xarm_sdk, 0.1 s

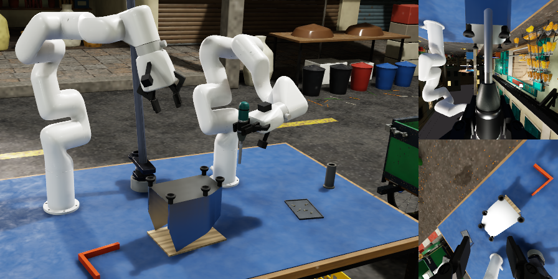R 422 -73 470, 27 24 -93, -57 -74 -36, 58. L 361 227 344, 20 -97 -16, 98 20 0, 34. Camera 1767 -600 882, -84 42 -34, 43 90 5
right.set_servo_cartesian([421.5, -73.3, 470.4, -158.9, -3.8, -39.2])
right.set_gripper_position(557)
left.set_servo_cartesian([361.0, 226.7, 344.0, -179.4, 80.5, 102.1])
left.set_gripper_position(325)

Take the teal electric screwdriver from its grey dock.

right.set_servo_cartesian([419.4, -57.1, 483.0, -161.7, -9.4, -30.9])
left.set_servo_cartesian([374.1, 172.6, 356.1, -179.2, 81.0, 98.5])
left.set_gripper_position(0)
